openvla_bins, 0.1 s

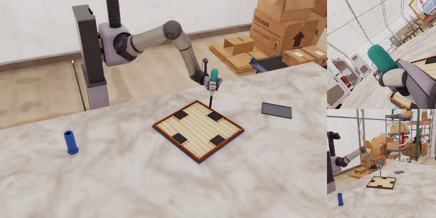R 285 -118 1354, 90 18 -41, -44 47 -76, 0, tips 30 50 88, 16 28 64, 4 26 63, -7 23 59. Base. Camera 914, 0 -79 -61

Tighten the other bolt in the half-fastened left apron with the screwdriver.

128 128 128 128 128 128 0 128 128 128 128 128 128 128 128 128 128 128 128 128 128 128
